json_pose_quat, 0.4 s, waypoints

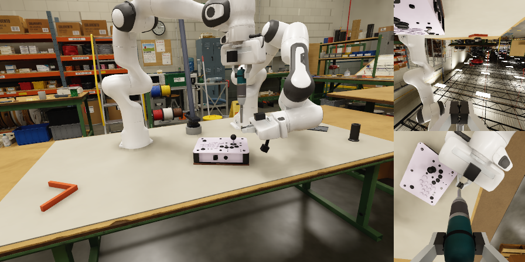R 560 22 1132, 0 0 -100, 98 17 0, 34. L 563 36 924, -34 -93 -16, 94 -35 0, 2. Camera 1278 -384 1172, -91 29 -29, 32 95 -5
{"right": {"position": [0.560, 0.022, 1.132], "rotation": [0.001, -0.642, -0.766, -0.002], "gripper": 0.034}, "left": {"position": [0.563, 0.036, 0.924], "rotation": [0.370, 0.625, 0.434, -0.533], "gripper": 0.002}}

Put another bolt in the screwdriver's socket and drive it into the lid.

{"right": {"position": [0.560, 0.022, 1.133], "gripper": 0.000}, "left": {"position": [0.563, 0.035, 0.929], "rotation": [0.338, 0.604, 0.461, -0.555], "gripper": 0.000}}
